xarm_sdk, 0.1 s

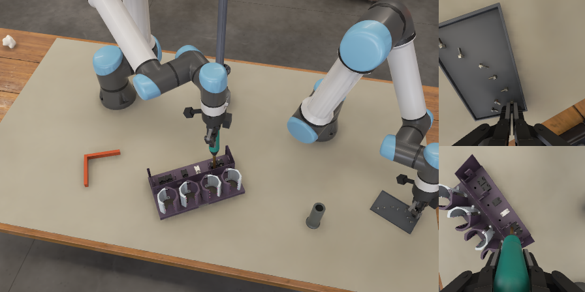R 345 54 966, -1 0 -100, -100 8 1, 36. L 392 762 790, 14 16 -98, -73 68 0, 3. Camera 1122 219 2011, -58 -11 -81, -19 98 0
right.set_servo_cartesian([345.5, 53.6, 966.3, 179.6, -0.1, -94.7])
right.set_gripper_position(356)
left.set_servo_cartesian([391.8, 762.1, 789.8, 179.8, 12.2, -133.2])
left.set_gripper_position(26)

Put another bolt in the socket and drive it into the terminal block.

right.set_servo_cartesian([345.0, 53.0, 963.1, 179.5, -0.3, -94.7])
right.set_gripper_position(262)
left.set_servo_cartesian([391.8, 762.0, 788.0, 179.8, 12.2, -133.2])
left.set_gripper_position(21)
